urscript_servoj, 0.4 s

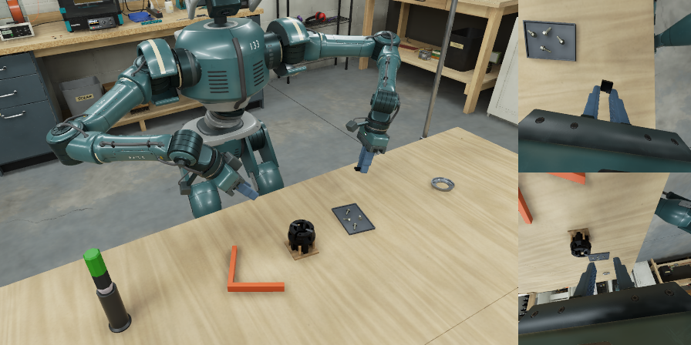R joints 69 56 -70 108 106 -66 135, 440 -128 174, 0 64 -77, -100 0 0, 32. L joints 79 71 -95 114 91 -68 111, 390 276 76, 0 -23 -97, -93 35 -8, 18. Torso joints 355. Base. Camera 1119 -418 721, -75 35 -56, 46 89 -5
servoj([1.2024, 0.9733, -1.2220, 1.8783, 1.8570, -1.1493, 2.3498]) # right
rq_move(181) # right
servoj([1.3863, 1.2377, -1.6627, 1.9933, 1.5825, -1.1938, 1.9310]) # left
rq_move(214) # left
set_torso([0.355])
set_base([0.000, 0.000, 0.0000])

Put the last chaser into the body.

servoj([1.1832, 0.9484, -1.2351, 1.8753, 1.8342, -1.1243, 2.3636]) # right
servoj([1.3778, 1.0657, -1.6262, 1.9939, 1.6502, -1.0830, 2.1691]) # left
rq_move(235) # left
set_torso([0.354])
